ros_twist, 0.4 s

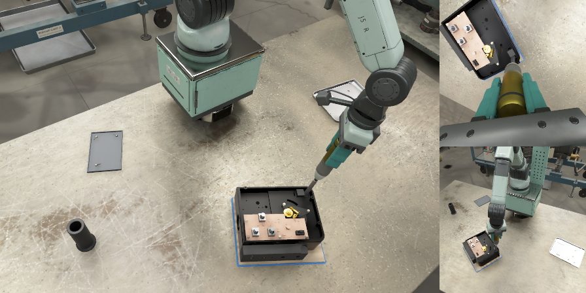R 479 18 231, -4 -13 -99, -64 76 -8, 33. Camera 662 -489 829, -46 40 -80, 57 82 8

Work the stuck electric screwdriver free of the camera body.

twist: {linear: {x: -0.013, y: -0.009, z: 0.001}, angular: {x: 0.05, y: -0.07, z: -0.01}}
gripper: {position: 0.000}
